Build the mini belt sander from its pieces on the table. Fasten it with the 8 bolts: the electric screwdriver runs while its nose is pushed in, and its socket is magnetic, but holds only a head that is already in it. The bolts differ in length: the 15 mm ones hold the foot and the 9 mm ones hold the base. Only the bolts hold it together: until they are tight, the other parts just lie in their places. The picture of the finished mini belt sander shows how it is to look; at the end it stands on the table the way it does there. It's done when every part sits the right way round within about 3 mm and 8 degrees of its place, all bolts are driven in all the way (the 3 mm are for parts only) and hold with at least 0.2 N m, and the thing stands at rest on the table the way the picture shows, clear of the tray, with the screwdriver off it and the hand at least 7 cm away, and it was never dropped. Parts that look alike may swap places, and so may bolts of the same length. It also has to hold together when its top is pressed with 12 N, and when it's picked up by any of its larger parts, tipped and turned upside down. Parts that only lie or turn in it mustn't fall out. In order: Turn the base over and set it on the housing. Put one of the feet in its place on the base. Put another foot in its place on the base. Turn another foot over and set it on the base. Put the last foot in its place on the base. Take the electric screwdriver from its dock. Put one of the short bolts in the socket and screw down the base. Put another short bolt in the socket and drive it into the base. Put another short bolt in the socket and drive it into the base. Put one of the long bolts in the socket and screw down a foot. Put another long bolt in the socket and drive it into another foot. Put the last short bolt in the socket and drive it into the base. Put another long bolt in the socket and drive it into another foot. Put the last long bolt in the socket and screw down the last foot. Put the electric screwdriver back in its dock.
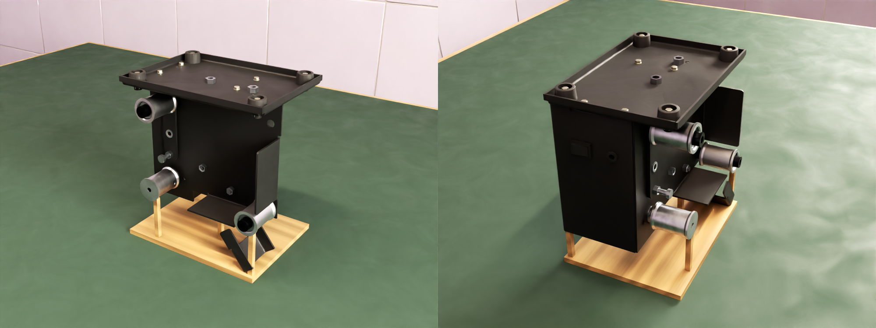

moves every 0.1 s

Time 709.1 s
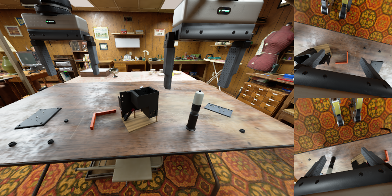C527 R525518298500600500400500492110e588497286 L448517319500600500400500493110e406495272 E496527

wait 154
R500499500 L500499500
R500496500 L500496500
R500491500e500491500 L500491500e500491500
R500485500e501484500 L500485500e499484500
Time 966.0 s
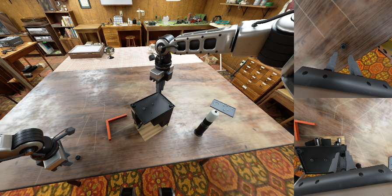C546 R516586345500600499570501571018e572515303 L411631276499600499571500430034e370534235 E500546

R498509503 L508512511
R499508502 L507511508
R499507501 L504510505
R499506500 L502509502
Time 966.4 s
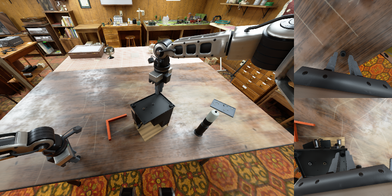C546 R515589346500600499570501571018e570517303 L414635280499600499571500430034e371538241 E500546

R500505500 L501508500
R500503500 L500505500
hold
hold
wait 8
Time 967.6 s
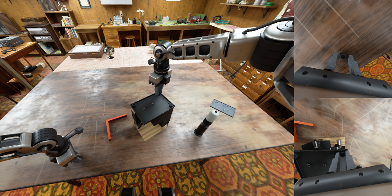C546 R515591346500600500570500571018e570518304 L414638280499600499571500430034e371539243 E500546

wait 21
L500501500
hold
L500500500500500500479
hold
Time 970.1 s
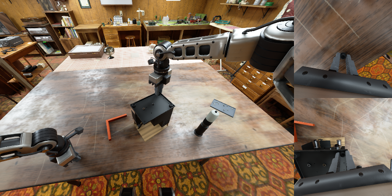C546 R515591346500600500570500571018e570518304 L414638280499600499571500430018e371539243 E500546

L500500500
hold
hold
L500500500500500500493
L500500500500500500504
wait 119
R500500500500500500514
R500500500500500500509 L500495500
L500489500
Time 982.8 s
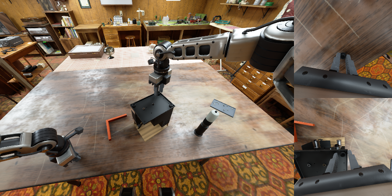C546 R515591346500600500570500571030e570518304 L414638280499600499571500430017e371539242 E500546

R500495500 L502479500499498501500
R500489500 L506470502498495502500
R504480499501501499500 L517467506497489504500
R510473498502502499500e508480493 L530469510496484505500e506505530
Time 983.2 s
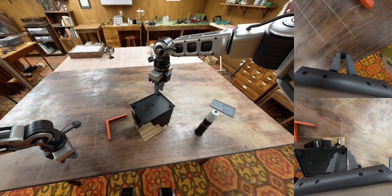C546 R516586346500600500571500571027e571515303 L417626281496600497577501436017e371537242 E500546

R524476495502504498500 L540473512495482504500
R540484491502507498500 L543475513495483502500
R549491488502508499500 L545475513495484500500
R550496487502508499500 L545474514496484499500
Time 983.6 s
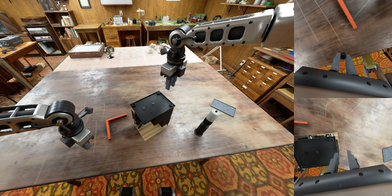C546 R528578343503600503576496565027e584507296 L433615286494599490589501455017e377539261 E500546

R550498488503508500500 L545473513498484498500
R549498488503508500500 L544472513499485498500
R550497488503509500500 L544471513499486498500
R551496488503509500500e536501468 L545470513499487497500e527492534
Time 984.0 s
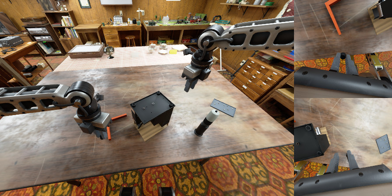C546 R550577338503600508583493555027e602507285 L452603292499599486597498477017e387540277 E500546

R551495489504509500500 L544469512500487497500
R551494489505509499500 L544469511502487498500
R551494489506509498500 L544471510503487498500
R550494490507509498500 L544472510503488499500
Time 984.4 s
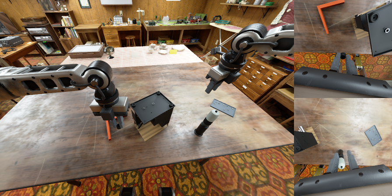C546 R575574333505599516590489541027e617510269 L474588298506599489600494499017e400535291 E500546

R550494490508509497500 L545474510503487501500
R551495490508508496500 L545477510504486502500
R547496491507507496500 L541489508506487504500
R541497492506506497500 L534503505506488505500
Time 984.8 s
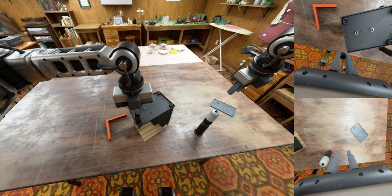C546 R594572329511596525594481529027e626519252 L491579301505600495599496516017e419530301 E500546

R530498494505504497500 L520512503504491504500
R519499496 L506514501502495502500
R508499498501501499500 L500510500
L499504500
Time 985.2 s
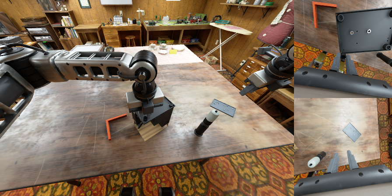C546 R606571327515594530594477523027e628523245 L498584302500600500596500527017e426531303 E500546

hold
R500500500
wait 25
L500501501
L499504503
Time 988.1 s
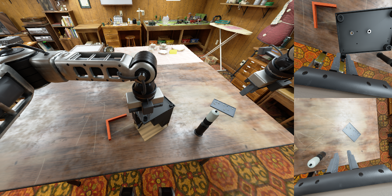C546 R606571327516594530595477523027e629523245 L498585303500600500596500526017e426531303 E500546

L499507504
L499508504
L500508504
L500507502
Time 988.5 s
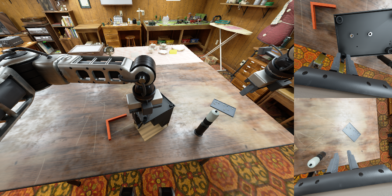C546 R606571327516594530595477523027e629523245 L497588304500600500596500527017e426532303 E500546

L500506500
L500506500
L500505500
L500503500
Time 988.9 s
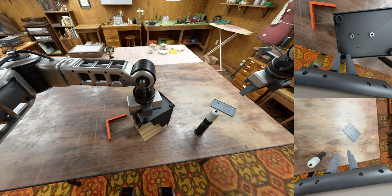C546 R606571327516594530595477523027e629523245 L497590304500600500596500526017e426534303 E500546

hold
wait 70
L500500500500500500515
L500500500500500500509
hold
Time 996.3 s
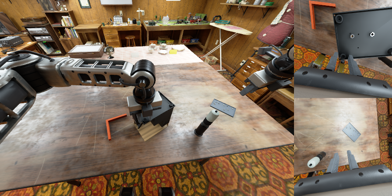C546 R606571327516594530595477523027e629523245 L497590304500600500596500526029e426534303 E500546

hold
L500498500
L500493500
L499486500500501500500e499489500
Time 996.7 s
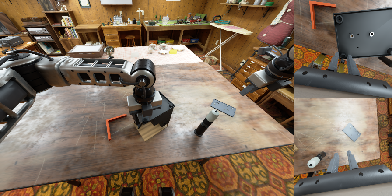C546 R606571327516594530595477523027e629523245 L497589304500600500596500526026e426533303 E500546

L496477501501503500500
L487473503502506500500
L472478506503510500500
R500500500 L459485509505512500500
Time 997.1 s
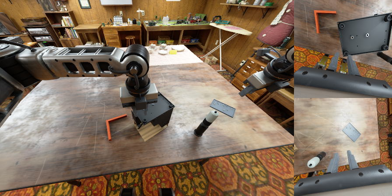C546 R606573327516594530595477523027e628524245 L491580306500600503598499518026e419528301 E500546

L452492511506512501500
L451495512507511502500
L451496512508510503500
L451495512509509503500
